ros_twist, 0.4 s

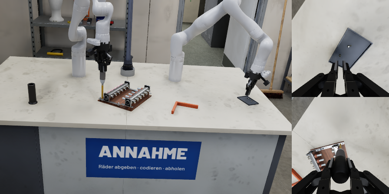R 455 -142 972, 0 0 -100, -71 -70 0, 31. L 334 752 812, -9 -11 -99, 76 -64 0, 11. Camera 2093 -18 1566, -90 7 -42, 4 100 7

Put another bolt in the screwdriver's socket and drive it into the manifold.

right_twist: {linear: {x: 0.001, y: 0.000, z: -0.015}, angular: {x: 0.00, y: 0.00, z: 0.00}}
right_gripper: {position: 0.001}
left_twist: {linear: {x: 0.000, y: 0.000, z: 0.000}, angular: {x: 0.00, y: 0.00, z: 0.00}}
left_gripper: {position: 0.011}
